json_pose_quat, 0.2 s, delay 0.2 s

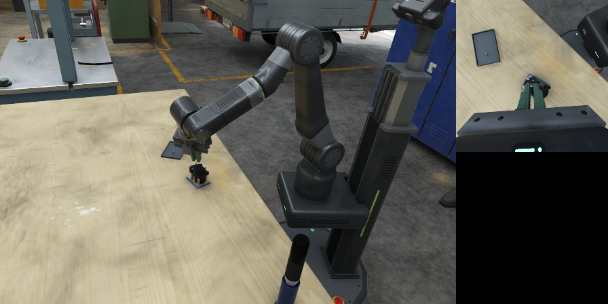R 509 58 854, -13 -37 -92, -94 35 -1, 6. Base. Camera 494 1000 1488, -8 -84 -54, -100 5 6
{"arm": {"position": [0.509, 0.058, 0.854], "rotation": [0.161, 0.558, -0.806, 0.115], "gripper": 0.006}, "base": [0.000, 0.000, 0.000]}

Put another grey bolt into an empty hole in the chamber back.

{"arm": {"position": [0.500, 0.105, 0.842], "rotation": [0.253, 0.608, -0.724, 0.207], "gripper": 0.000}}
